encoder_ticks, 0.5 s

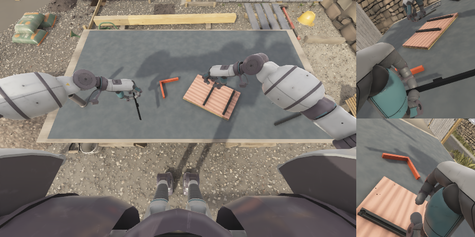R joints 42 54 -45 107 79 -49 -30, 600 -194 98, 3 12 -99, 48 87 12, 8, tips 24 39 133, 26 79 135, 9 54 93. L joints 57 72 -74 112 -73 30 130, 517 246 90, 1 -21 -98, -43 88 -20, 0, tips 25 -46 133, 28 -66 135, 8 -56 79. Torso joints 533. Base. Head 0 68. Camera 130 0 724, 38 0 -93, 0 -100 0
2528,2666,1541,3264,2948,1486,1704,8,24,39,133,26,79,135,9,54,93,2700,2864,1207,3319,1214,2388,3529,0,25,-46,133,28,-66,135,8,-56,79,533,0,0,2048,2049,2821

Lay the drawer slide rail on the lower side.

2537,2661,1599,3258,3131,1460,1582,7,24,39,133,26,79,135,9,55,93,2679,2748,1295,3259,1410,2451,3370,0,25,-50,131,28,-63,133,8,-56,79,533,0,0,2048,2049,2820
